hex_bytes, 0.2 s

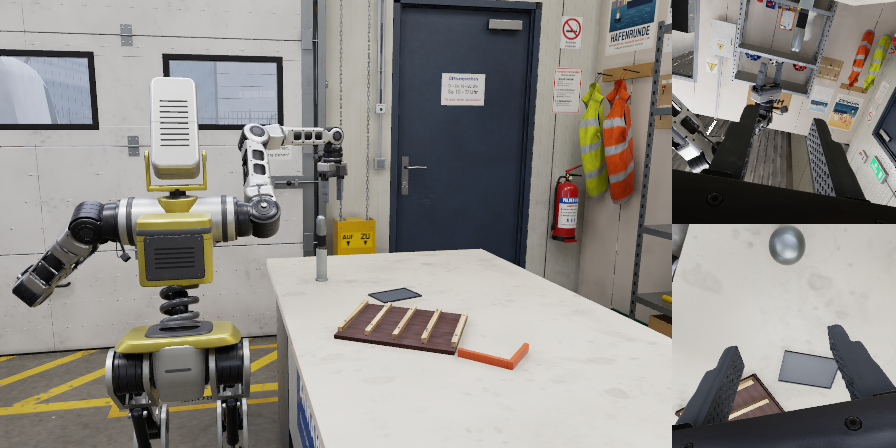R -11 234 1832, 1 100 0, 60 0 80, 68. L -558 330 1746, 98 -1 19, -20 0 98, 40. Base. Camera 1301, 0 17 98, 100 0 0

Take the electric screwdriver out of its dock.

9EA8458778017F764362D800800800800800800A3B800800800
